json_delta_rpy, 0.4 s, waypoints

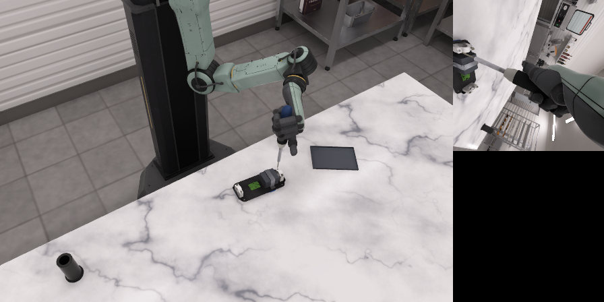R 472 4 215, -1 -95 -32, 100 0 -3, 0, tips 80 114 95, 28 38 83, 6 37 70, -16 38 60. Camera 1016 -461 996, -55 34 -76, 53 85 0

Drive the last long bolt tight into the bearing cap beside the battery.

{"arm": {"position": {"x": 0.5, "y": 0.4, "z": -4.7}, "rotation": {"roll": 0.4, "pitch": -0.1, "yaw": 0.0}, "thumb": {"thumb_x": -0.9, "thumb_y": -0.1, "thumb_z": 0.9}, "index": {"index_x": 0.2, "index_y": 0.1, "index_z": -4.8}, "middle": {"middle_x": 0.0, "middle_y": 3.0, "middle_z": -0.5}, "ring": {"ring_x": 0.0, "ring_y": 2.8, "ring_z": -1.8}}}
